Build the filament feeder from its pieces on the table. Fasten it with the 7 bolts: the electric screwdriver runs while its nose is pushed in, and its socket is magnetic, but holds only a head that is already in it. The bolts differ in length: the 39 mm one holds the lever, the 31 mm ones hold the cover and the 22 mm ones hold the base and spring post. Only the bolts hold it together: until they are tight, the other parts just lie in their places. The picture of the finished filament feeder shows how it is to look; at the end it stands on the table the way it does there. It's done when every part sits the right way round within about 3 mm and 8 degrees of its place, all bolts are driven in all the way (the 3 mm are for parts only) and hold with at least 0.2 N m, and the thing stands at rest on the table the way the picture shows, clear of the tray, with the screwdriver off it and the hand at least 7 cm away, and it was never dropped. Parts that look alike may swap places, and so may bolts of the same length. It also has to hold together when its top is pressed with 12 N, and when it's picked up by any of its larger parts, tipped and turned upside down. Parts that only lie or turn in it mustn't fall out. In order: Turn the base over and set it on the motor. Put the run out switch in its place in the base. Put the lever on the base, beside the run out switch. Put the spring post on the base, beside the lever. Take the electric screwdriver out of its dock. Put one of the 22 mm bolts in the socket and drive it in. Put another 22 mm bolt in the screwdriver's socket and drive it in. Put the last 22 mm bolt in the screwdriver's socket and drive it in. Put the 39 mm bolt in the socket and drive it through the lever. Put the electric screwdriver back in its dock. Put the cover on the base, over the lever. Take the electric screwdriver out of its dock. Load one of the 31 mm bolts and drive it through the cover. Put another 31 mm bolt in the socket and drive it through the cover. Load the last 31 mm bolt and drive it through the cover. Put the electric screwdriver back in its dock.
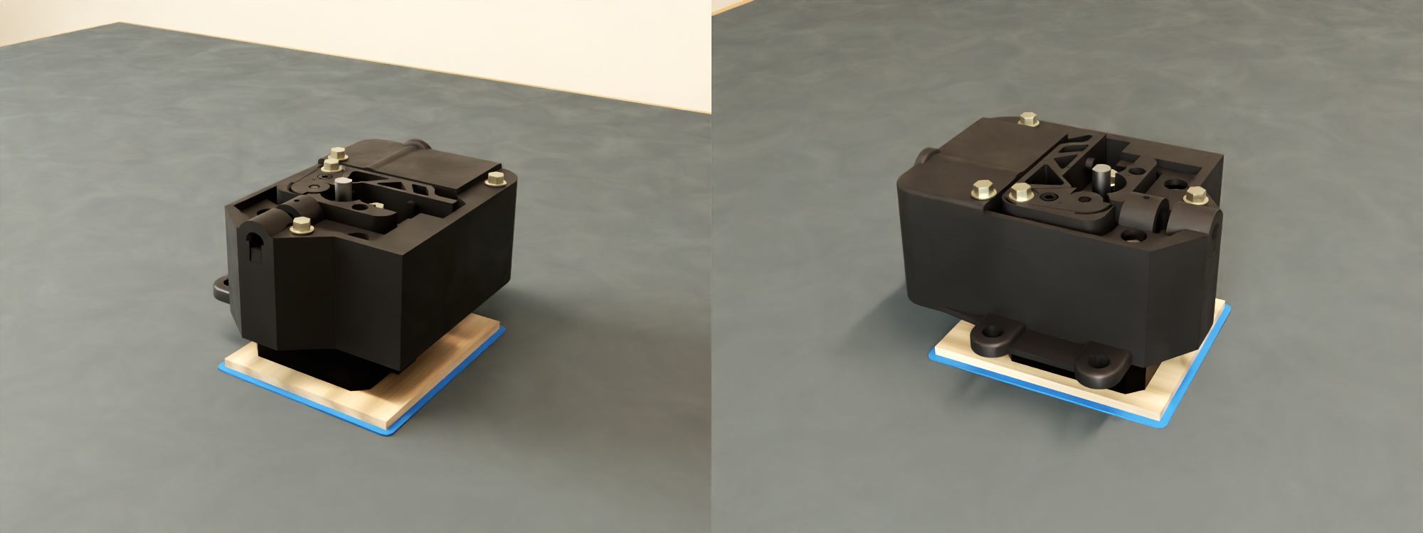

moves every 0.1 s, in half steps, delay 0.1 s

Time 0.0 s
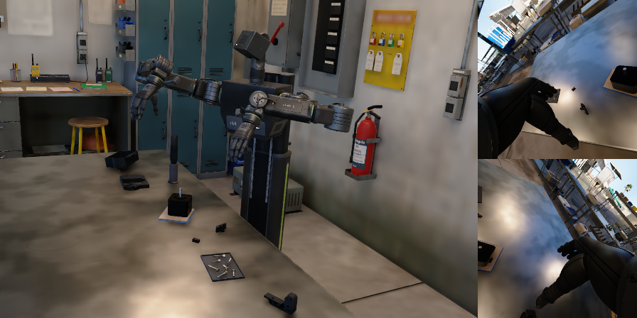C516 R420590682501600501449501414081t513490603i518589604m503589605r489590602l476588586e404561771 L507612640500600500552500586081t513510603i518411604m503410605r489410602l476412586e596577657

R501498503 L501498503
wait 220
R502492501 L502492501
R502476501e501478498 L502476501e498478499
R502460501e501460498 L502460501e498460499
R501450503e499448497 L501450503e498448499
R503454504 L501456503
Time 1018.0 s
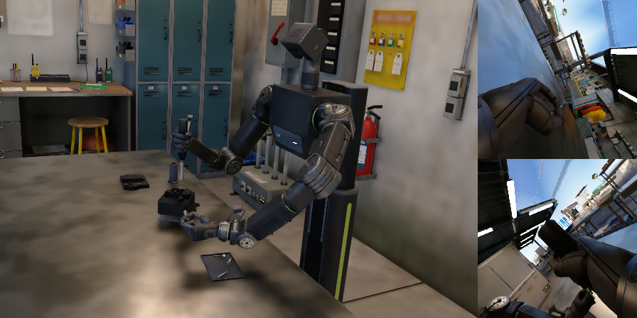C516 R471594612573493432432484428000t531554586i516529561m505527561r493523558l482523558e501638709 L469644577427474563568478570000t515466590i516455591m505462552r492464547l481465542e563598549

R540440390501490503500e420428454 L495496569480542515500
R539442392501490503500e425422448 L496496567480540515500
R534454403502492501500e446432443 L497496561480536513500
R526472424 L499496548484530510500
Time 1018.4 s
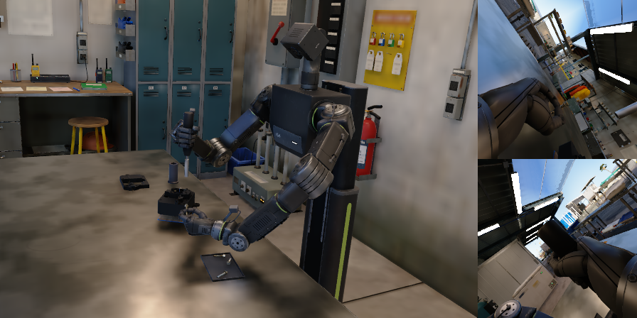C516 R478585593578494438438484423000t531554586i516529561m505527561r493523558l482523558e488628700 L469644589446478581584492554000t515466590i516455591m505462552r492464547l481465542e558599551

R517486451502498501500r499513483 L500498536488522507500
R510494474m500511485
R506496492t498509495
hold
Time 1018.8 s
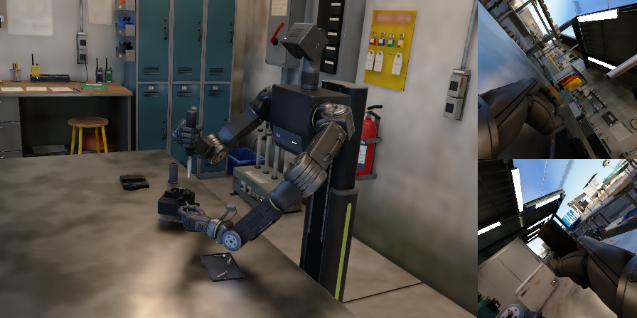C516 R481582585579494439439484422000t531554586i516529561m505527561r493523558l482523558e485622693 L469644595457481588590499544000t515466590i516455591m505462552r492464547l481465542e554598553

hold
Rt498509494
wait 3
Li503514490
hold
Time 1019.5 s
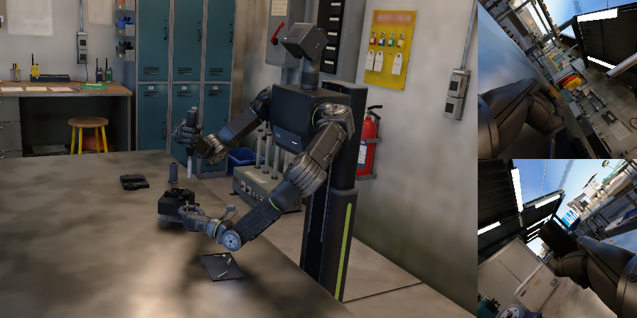C516 R481582585579494439439484422000t531554586i516529561m505527561r493523558l482523558e485622693 L469644595457481588590499544000t515466590i516455591m505462552r492464547l481465542e554598553

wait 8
Rr498513484
hold
hold
hold
Rt497509494
hold
hold
Rm499511485l498511479
Rr499513484
hold
hold
hold
Rl499512479
hold
hold
Rm500511485
hold
Rl499512479
hold
hold
hold
hold
hold
Rm500511486
hold
hold
Rt498509495i502509481
hold
hold
Rt498509494
hold
hold
hold
hold
Ri501509481
Lt502485491
hold
hold
hold
Rm500511485
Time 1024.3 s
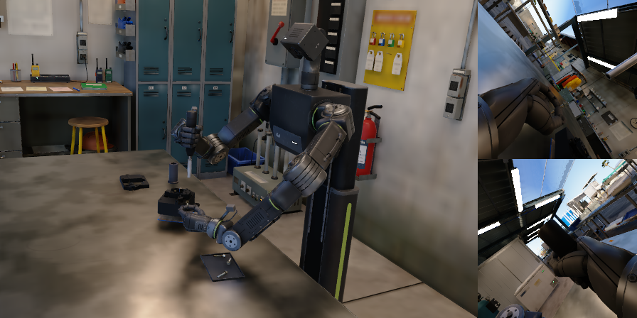C516 R481582585579494439439484422000t531554586i516529561m505527561r493523558l482523558e485622693 L469644595457481588590499544000t515465590i516455591m505462552r492464547l481465542e554598553

hold
Rr498513484
hold
hold
hold
hold
Rt497509494
hold
hold
hold
hold
Rl499512480
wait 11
Lt502486490
hold
hold
Rl498511480
Rr499513483
Rm499511485
hold
hold
hold
hold
Rm500511485l499512480
hold
hold
hold
hold
hold
hold
hold
hold
hold
Rl499512479
hold
Rm500511485
hold
R501500503r498513484 L501496503
R500516504 L503490504501502498500e508500497
R500536504 L503482504500504496500
R501556507 L503482504500506496500e515494492
R501566507 L503482504500504496500
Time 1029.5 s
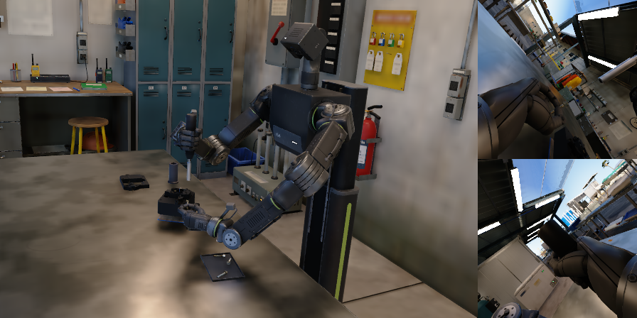C516 R480586585579494439439484422000t531554586i516529561m505527561r493523558l482523558e486623693 L469642595458482589590498543000t515465590i516455591m505462552r492464547l481465542e555598553

R501556507 L502488501
R501538507 L501490503
R502520505r499513484
R501510503
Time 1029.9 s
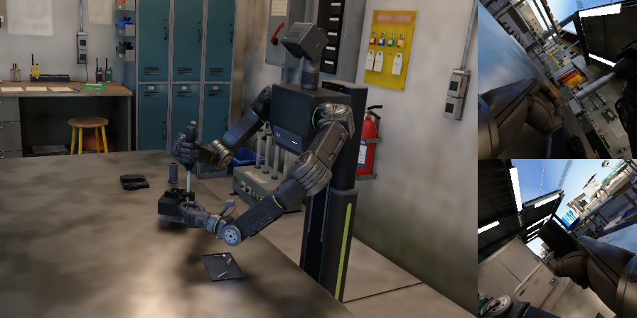C516 R480595585579494439439484422000t531554586i516529561m505527561r493523558l482523558e491628694 L469640595459482589591496541000t515465590i516455591m505462552r492464547l481465542e557597551

hold
hold
hold
hold
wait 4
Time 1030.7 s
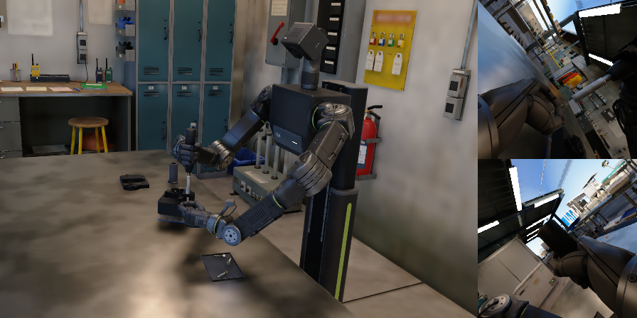C516 R480596585579494439439484422000t531554586i516529561m505527561r493523558l482523558e491628694 L469640595459482589591496541000t515465590i516455591m505462552r492464547l481465542e557597551

hold
hold
Rl499512480
hold
hold
hold
hold
hold
hold
hold
hold
Rl498511480
hold
hold
hold
hold
hold
Rr498513484
Rl499512480
hold
hold
hold
hold
hold
hold
Lt502485490
hold
hold
hold
hold
hold
hold
hold
hold
hold
hold
hold
Rr499513484l499512479
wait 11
Li503514490
hold
hold
hold
Rl499512480
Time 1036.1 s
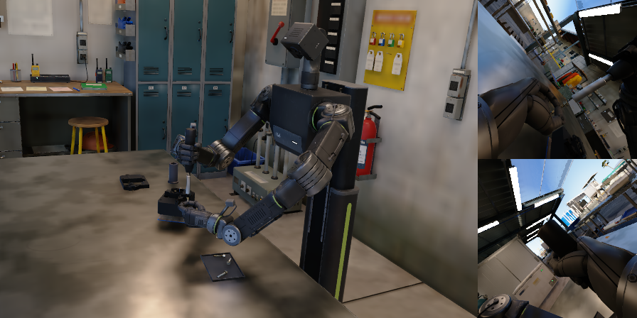C516 R480596585579494439439484422000t531554586i516529561m505527561r493523558l482523558e491628694 L469640595459482589591496541000t515465590i516455591m505462552r492464547l481465542e557597551

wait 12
Rl498511480
hold
hold
hold
hold
hold
hold
Rl499512480
Rr498513483
hold
hold
hold
hold
hold
hold
hold
hold
L503496504
L503494504502498501500
L503492504
Rr499513484 L501490503
L501488503500500500500
L501486503
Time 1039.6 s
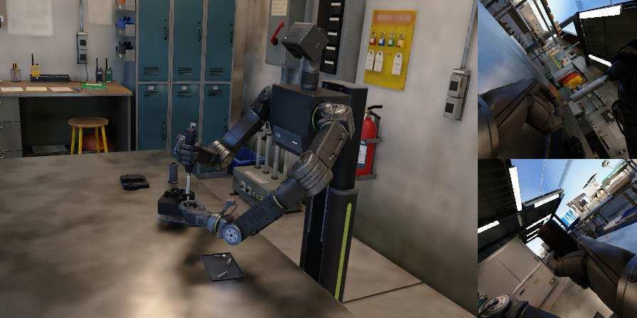C516 R480596585579494439439484422000t531554586i516529561m505527561r493523558l482523558e491628694 L469640595458481589591496542000t515465590i516455591m505462552r492464547l481465542e558597551

L504488502
L502490501
L502492501
L501492503
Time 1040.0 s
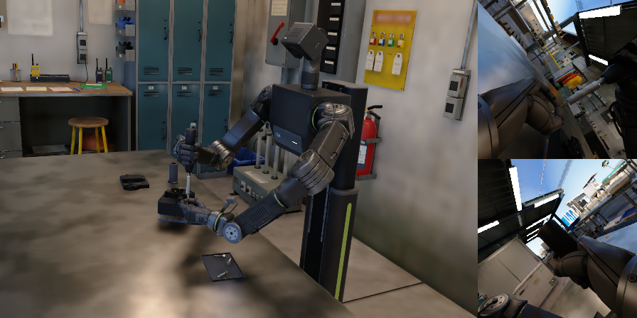C516 R480596585579494439439484422000t531554586i516529561m505527561r493523558l482523558e491628694 L469638595458481589591496542000t515465590i516455591m505462552r492464547l481465542e558596550

hold
Rl499512479 L501494503
hold
L501496503500498500500
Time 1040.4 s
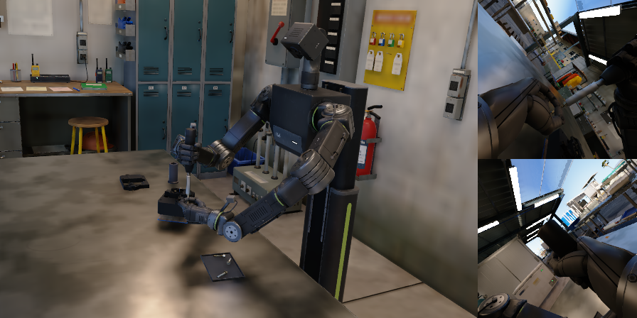C516 R480596585579494439439484422000t531554586i516529561m505527561r493523558l482523558e491628694 L469637595458481589591496542000t515465590i516455591m505462552r492464547l481465542e558595550

L501496503502488496500
L503496504503480493500t502485489
L503496504502492496500
L501498503498512504500
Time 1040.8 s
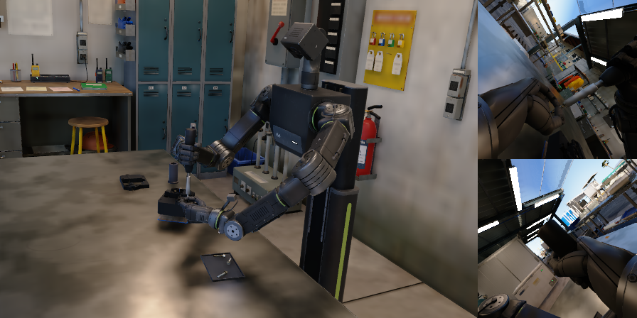C516 R480596585579494439439484422000t531554586i516529561m505527561r493523558l482523558e491628694 L469637595453481586588494547000t515465590i516455591m505462552r492464547l481465542e560596550

L497500501495528511500
L497500501495532511500
L499500502498514504500
R503496504 L503498504502492496500
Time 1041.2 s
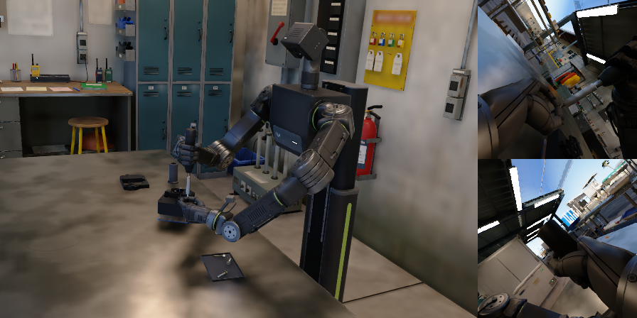C516 R480596585579494439439484422000t531554586i516529561m505527561r493523558l482523558e492628694 L469636595460481590592497540000t515465590i516455591m505462552r492464547l481465542e557595551

Rr498513484 L505496504501484494500
hold
hold
hold
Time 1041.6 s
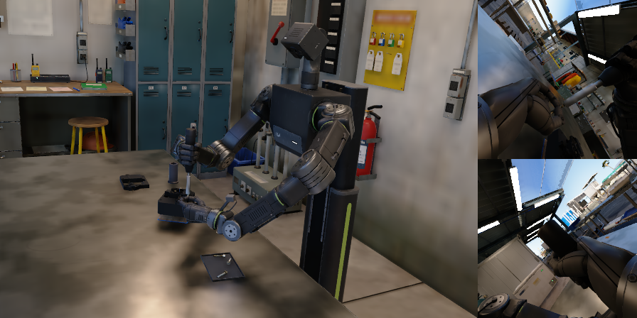C516 R480596585579494439439484422000t531554586i516529561m505527561r493523558l482523558e491628694 L469636595459481589591496541000t515465590i516455591m505462552r492464547l481465542e559595550

hold
hold
hold
hold
Rl499512480
hold
hold
hold
hold
Rm500511484
hold
hold
hold
hold
hold
Rm500511485l498511480
Rr499513484
hold
hold
hold
hold
hold
Rl499512480
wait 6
Rm499511485
hold
hold
hold
hold
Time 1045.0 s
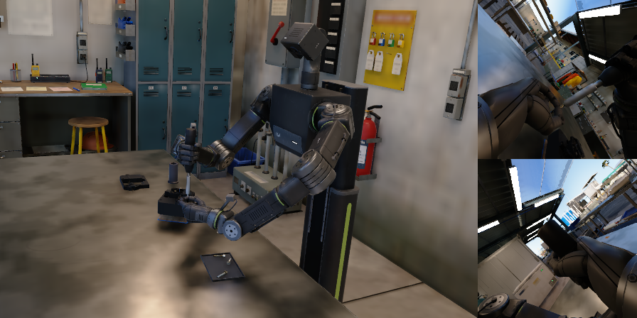C516 R480596585579494439439484422000t531554586i516529561m505527561r493523558l483523558e491628694 L469636595458482589591496542000t515466590i516455591m505462552r492464547l481465542e559595550

Rm500511485
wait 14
Rl499512479
hold
Rm500511486
hold
Lt503485489
Lt502491494i502509495
Rr498513483 Lt500498499i500502499
Lt500501500i500499500
Lt500502500i500498500
Lt500502500i500498500
Lt500503500i500497500
Lt500508501i499493500m500501503r500501502l500501502
Li499493500m500500505r500501503l501501504
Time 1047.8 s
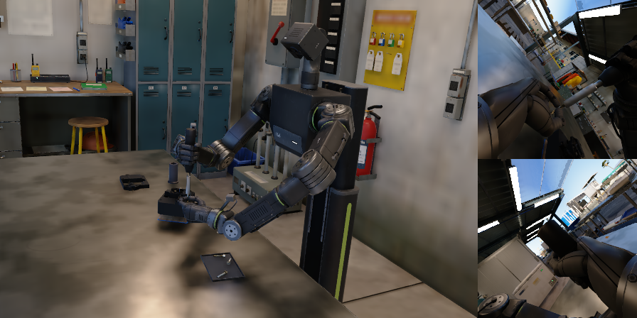C516 R480596585579494439439484422000t531554586i516529561m505527561r493523558l482523558e491628694 L469636595458482589591496542000t515468590i516452592m505462552r492464547l481465542e559595550

Rl499512480 Lt500506500m500500505r500503504l501501503
Lm500500505r500501505l501501505
Lm500500505
Lr500500503
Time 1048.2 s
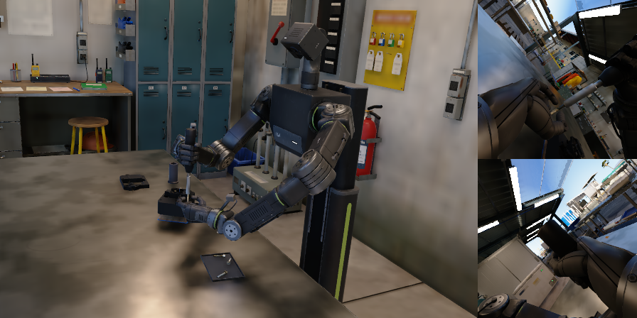C516 R480596585579494439439484422000t531554586i516529561m505527561r493523558l483523558e491628694 L469636595458482589591496542008t515475591i515446592m505463557r492466550l482467546e559595550

hold
Lm500500501r500500502l500500501
R499496511m500511485r499513484
R492494525
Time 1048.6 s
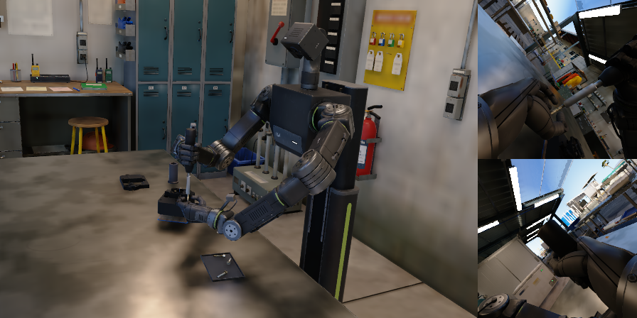C516 R480596585579494439439484422000t531554586i516529561m505527561r493523558l483523558e491628694 L469636595458482589591496542009t515476590i515445592m505463562r492466554l482467549e559595550

R488492548501502503500
R484496574499506502500
R482500596500510500500e499518589
R484506612500514500500
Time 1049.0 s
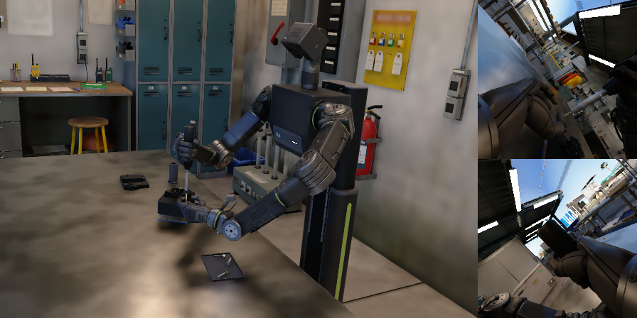C516 R478596593578494437437484424000t531554586i516529561m505527561r493523558l483523558e491629699 L469636595458482589591496542009t515476590i515445592m505463562r492466555l482467550e559595550

R485508617500514500500
R484508619500514500500l498511480
R484510619500514500500
R486510620500514500500
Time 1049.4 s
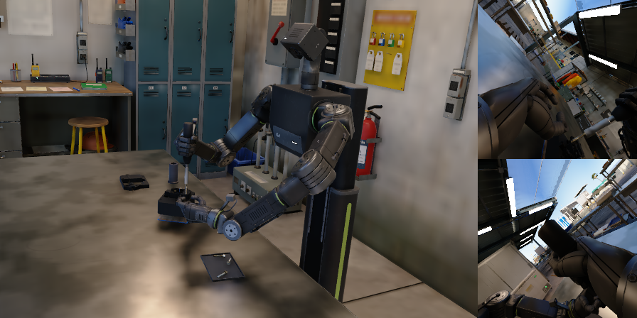C516 R475597610572494431431485429000t531554586i516529561m505527561r493524558l482523558e493633718 L469636595458482589591496542009t515476590i515445592m505463562r492466555l482467550e559595550

R489514615499512502500r498513484
R494520595499510502500
R495524569
R500524538
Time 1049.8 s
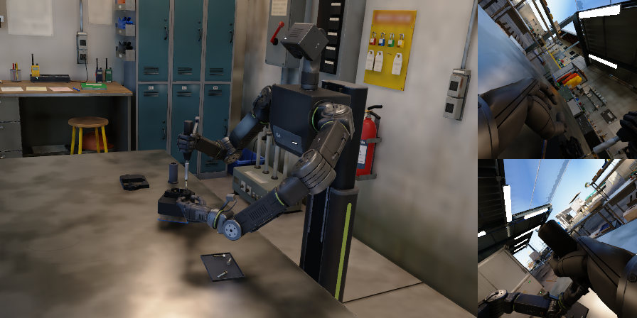C516 R472600629566494425425484435000t531554586i516529561m505527561r493523558l482523558e500634734 L469636595458482589591496542009t515476590i515445592m505463562r492466555l482467550e559595550

R499520515500500500500
Rl499512480
R502508501500500500500
hold
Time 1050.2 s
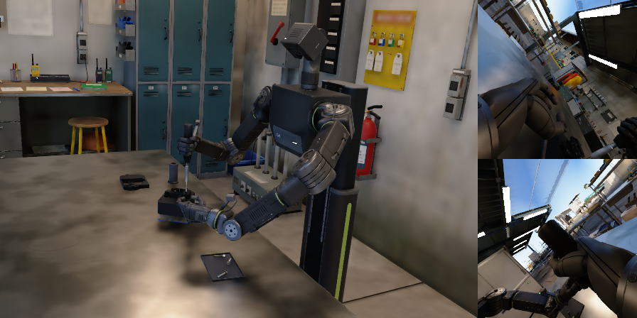C516 R472604633565494425425484436000t531554586i516529561m505527561r493523558l482523558e504635737 L469636595458482589591496542009t515476590i515445592m505463562r492466555l482467550e559595550

hold
hold
hold
hold
Rt498509495
hold
hold
hold
Rr499513484
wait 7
Rm499511485l499512480
hold
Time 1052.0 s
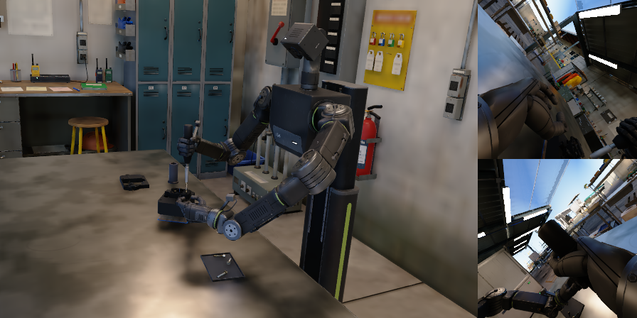C516 R472604633565493425425484436000t531554587i516529561m504527561r493524558l482523558e504636737 L469636595458482589591496542009t515476590i515445592m505463562r492466555l482467550e559595550

hold
hold
Rt497510493r498513484
hold
Rm500511485
hold
hold
hold
Rt498509494
hold
hold
hold
hold
Rt498509495
hold
hold
Rr499513484
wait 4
Rm500511485
hold
Rt497510494l498511480
hold
hold
hold
Rr498513484
Rt497510493
Rl499512480
hold
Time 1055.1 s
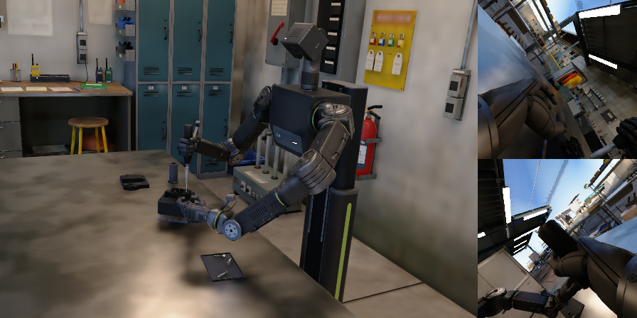C516 R472604633565493425425484436000t531554586i516529561m505527561r493523558l482523558e504636737 L469636595458482589591496542009t515476590i515445592m505463562r492466555l482467550e559595550

hold
hold
hold
hold
hold
Rt498509494
hold
hold
hold
hold
Rr499513484
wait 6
Rl499512480
hold
hold
hold
Rr498513484
hold
hold
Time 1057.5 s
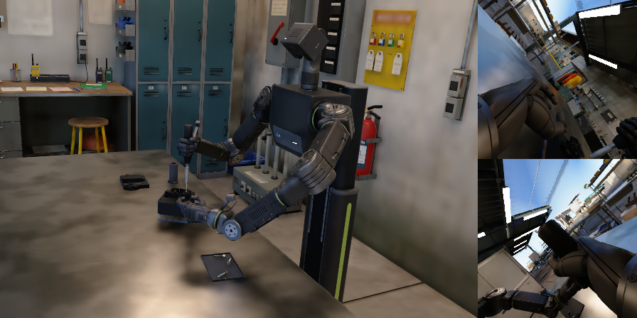C516 R472604633565493425425484436000t531554586i516529561m505527561r493523558l483523558e504636737 L469636595458482589591496542009t515476590i515445592m505463562r492466555l482467550e559595550

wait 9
R504500502
R504502502
R504504502
R504504502
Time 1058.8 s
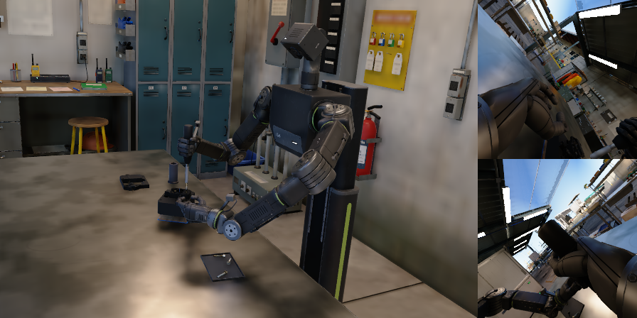C516 R472604633565493425425484436000t531554586i516529561m505527561r493523558l483523558e504636737 L469636595458482589591496542009t515476590i515445592m505463562r492466555l482467550e559595550

R504504502r499513484
R504504502
R504504502
hold
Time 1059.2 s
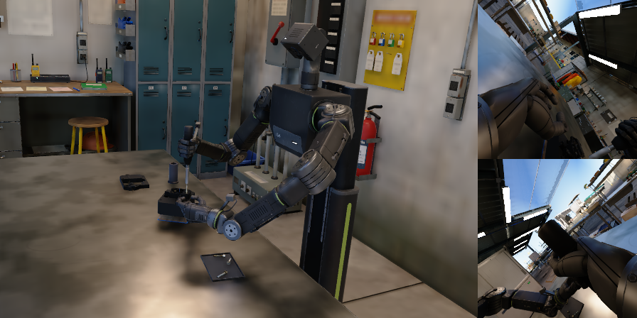C516 R472605633565493425425484436000t531554586i516529561m505527561r493524558l483523558e505636737 L469636595458482589591496542009t515476590i515445592m505463562r492466555l482467550e559595550

R502502501
R499502502
R498504499
R498504499l498511480
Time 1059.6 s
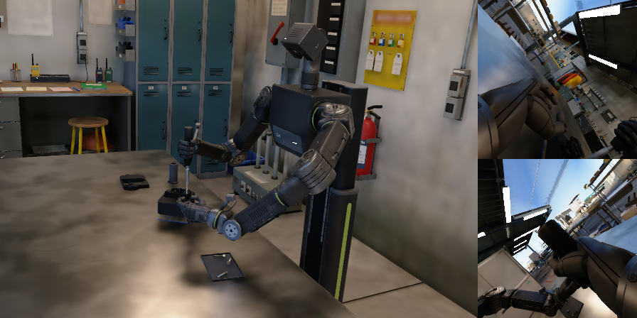C516 R472606633565493425425484436000t531554586i516529561m505527561r493524558l483523558e506637737 L469636595458482589591496542009t515476590i515445592m505463562r492466555l482467550e559595550

R499506497
R500508500
R502510501r498513484
R504510502t497509495
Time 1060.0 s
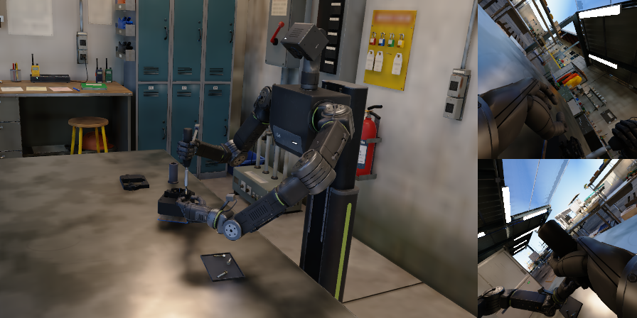C516 R472608633565493425425484436000t531554586i516529561m505527561r493524558l482523558e506637736 L469636595458482589591496542009t515476590i515445592m505463562r492466555l482467550e559595550

R504510502
R504510502l499512480
R501512503m500511486
R501512503
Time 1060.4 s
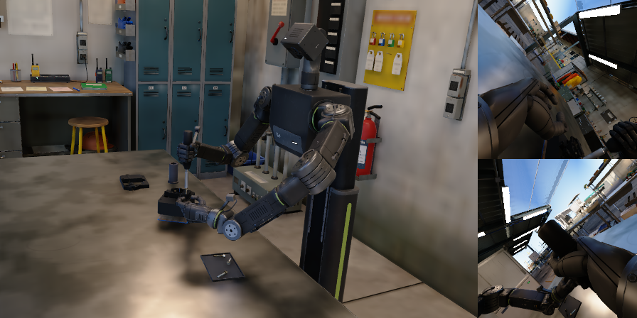C516 R472610633565493425425484436000t531554587i516529561m505527561r493523558l482523558e507638736 L469636595458482589591496542009t515476590i515445592m505463562r492466555l482467550e559595550

R502512501
R504510502
R504506502e500500500
R504502502
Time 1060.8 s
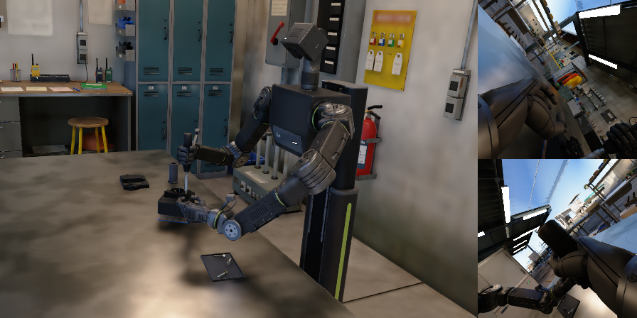C516 R472612633565493424425484436000t531554587i516529561m505527561r493523558l482523558e508639735 L469636595458482589591496542009t515476590i515445592m505463562r492466555l482467550e559595550

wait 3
Rt498510494
Rr499513484
hold
Rt498510493
hold
R502500501l499512480
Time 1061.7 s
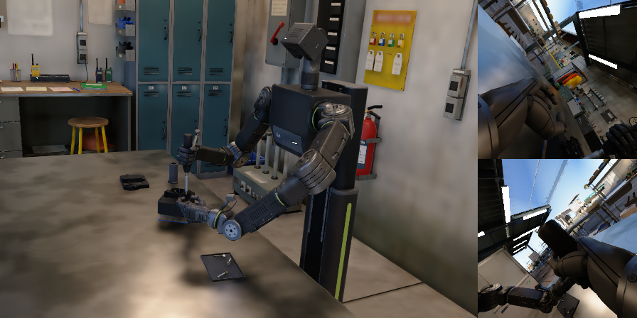C516 R472613633565493425425484436000t531554586i516529561m505527561r493524558l482523558e508639736 L469636595458482589591496542009t515476590i515445592m505463562r492466555l482467550e559595550

R502504501
R502508501
R502510501
R502512501
R502514501
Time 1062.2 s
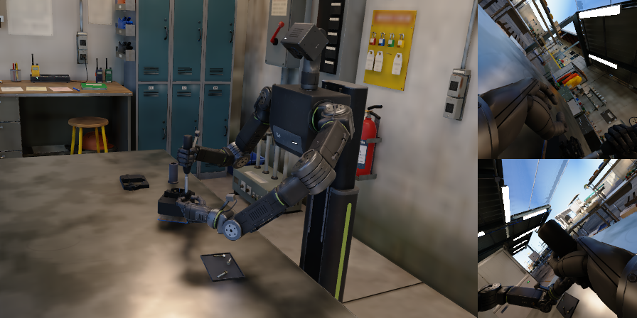C516 R472614633565493425425484436000t531554586i516529561m505527561r493524558l483523558e509639735 L469636595458482589591496542009t515476590i515445592m505463562r492466555l482467550e559595550

Rr498513484
R501506503
hold
R499506502
